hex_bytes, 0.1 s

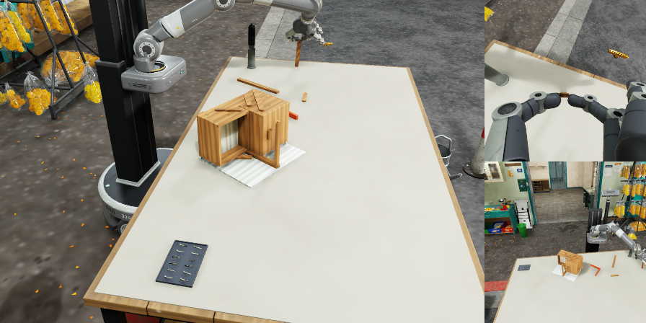R 288 691 2158, -5 76 65, 99 -4 12, 10, tips 0 -19 158, 30 113 166, 0 14 160, -30 113 166. Base. Camera 855, 0 55 84, 100 0 0

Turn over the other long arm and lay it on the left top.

8048048087E4841819FFF800800800800800800800800800800800800800800800
